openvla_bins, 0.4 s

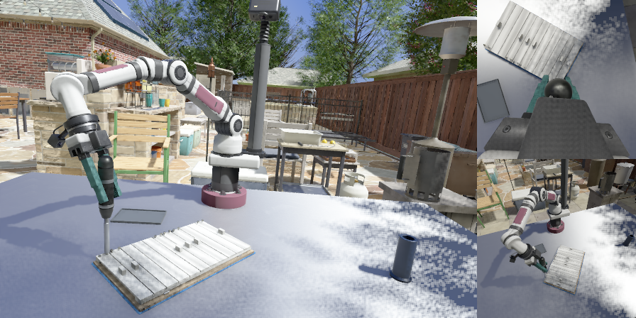R -281 77 644, 34 94 5, -33 17 -93, 31. Camera 396, 7 -97 -21

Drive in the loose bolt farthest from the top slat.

133 123 134 128 128 128 0
